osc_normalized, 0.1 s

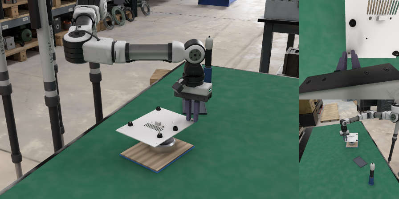R 749 -183 113, 1 1 -100, -100 -2 -1, 14. Base. Camera 1153 -1236 670, -43 81 -40, 88 47 -1

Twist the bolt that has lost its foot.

[-0.001, 0.001, -0.004, -0.005, -0.007, -0.288, 0.75, 0.000, 0.000, 0.000]
